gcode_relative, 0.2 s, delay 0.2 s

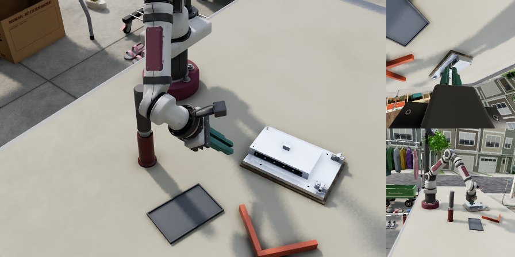R 345 -195 106, 29 60 -74, -60 72 35, 6. Camera 716 -785 821, -45 57 -69, 77 63 1

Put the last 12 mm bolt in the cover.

G91 G1 X3.7 Y19.5 Z-3.0 A5.2 B-7.9 C8.5 S0.0
